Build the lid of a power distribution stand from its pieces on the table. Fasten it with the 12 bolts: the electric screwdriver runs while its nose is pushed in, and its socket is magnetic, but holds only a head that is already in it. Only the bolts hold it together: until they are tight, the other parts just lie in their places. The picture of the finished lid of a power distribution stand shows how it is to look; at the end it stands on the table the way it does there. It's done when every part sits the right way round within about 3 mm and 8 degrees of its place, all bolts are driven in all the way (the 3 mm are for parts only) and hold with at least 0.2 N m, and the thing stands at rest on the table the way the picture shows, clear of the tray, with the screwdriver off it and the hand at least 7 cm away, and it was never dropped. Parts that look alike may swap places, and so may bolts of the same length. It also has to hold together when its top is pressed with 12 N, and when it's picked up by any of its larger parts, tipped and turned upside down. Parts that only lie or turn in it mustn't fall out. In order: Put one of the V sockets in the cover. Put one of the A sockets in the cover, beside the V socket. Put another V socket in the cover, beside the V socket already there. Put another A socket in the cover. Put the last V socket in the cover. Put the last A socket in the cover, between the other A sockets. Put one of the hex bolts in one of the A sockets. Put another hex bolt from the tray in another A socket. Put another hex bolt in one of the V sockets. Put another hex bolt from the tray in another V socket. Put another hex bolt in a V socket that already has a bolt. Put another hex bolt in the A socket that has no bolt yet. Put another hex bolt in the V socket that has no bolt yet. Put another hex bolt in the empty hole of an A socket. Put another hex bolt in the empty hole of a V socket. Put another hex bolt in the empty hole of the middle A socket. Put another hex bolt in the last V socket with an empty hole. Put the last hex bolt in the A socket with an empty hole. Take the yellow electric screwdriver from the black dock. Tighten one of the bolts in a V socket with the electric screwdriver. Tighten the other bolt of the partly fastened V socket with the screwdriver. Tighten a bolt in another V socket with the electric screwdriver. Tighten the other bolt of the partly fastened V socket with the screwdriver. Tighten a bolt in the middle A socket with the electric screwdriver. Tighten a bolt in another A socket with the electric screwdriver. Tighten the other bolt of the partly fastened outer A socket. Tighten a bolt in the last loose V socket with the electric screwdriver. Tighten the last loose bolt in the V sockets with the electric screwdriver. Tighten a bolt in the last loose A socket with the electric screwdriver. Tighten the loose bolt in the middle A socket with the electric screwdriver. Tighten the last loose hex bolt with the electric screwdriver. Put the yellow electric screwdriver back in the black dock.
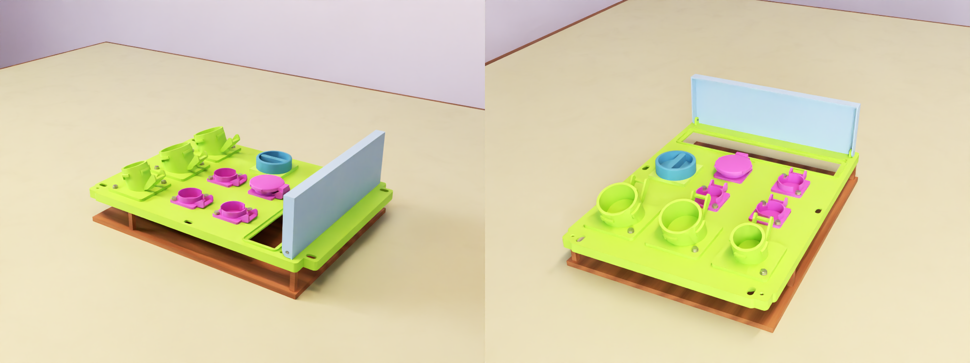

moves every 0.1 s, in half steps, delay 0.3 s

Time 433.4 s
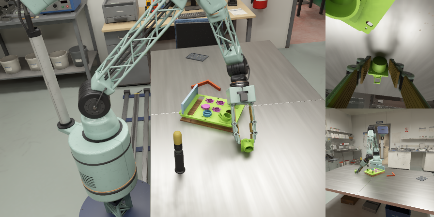C535 R577729502503575434600497501054e524558544

R476440492538502504500
R477448489539502503500
R478452487539502503500
R479456486539500503500
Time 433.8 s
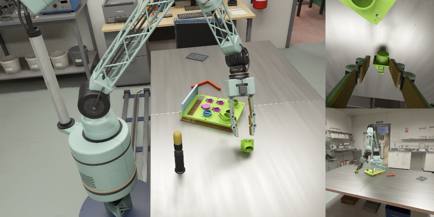C535 R574718503503584445600497502058e513547538

R482462482539500503500
R482466478539502503500
R483468475538502504500
R485470474538500504500
